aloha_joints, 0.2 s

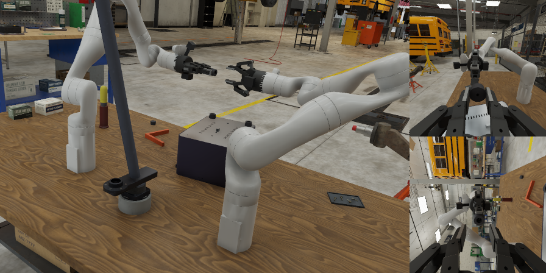R joints -42 62 -74 111 -57 37 41, 471 -21 370, 0 100 0, 0 0 -100, 42. L joints -19 35 -15 111 -78 86 144, 463 80 367, -1 -100 -3, -100 1 1, 27. Camera -730 -706 627, 79 51 -35, 57 -82 10
[-0.328, 0.611, -0.259, 1.945, -1.365, 1.497, 2.513, 0.32, -0.732, 1.083, -1.294, 1.936, -0.997, 0.644, 0.715, 0.49]

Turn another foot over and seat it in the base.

[-0.292, 0.628, -0.284, 1.940, -1.423, 1.467, 2.538, 0.18, -0.733, 1.083, -1.294, 1.936, -0.997, 0.644, 0.716, 0.49]
